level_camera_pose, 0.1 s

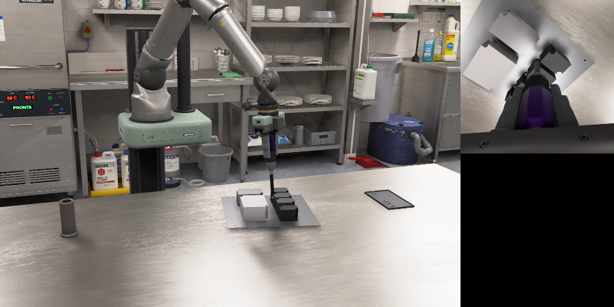R 132 416 1402, 9 99 -7, 63 0 77, 31. Base. Camera 595, 0 29 96, 100 -2 0
R533604601509599493563500577031 B500500500

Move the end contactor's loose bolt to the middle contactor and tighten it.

R534607600509599493563500577021
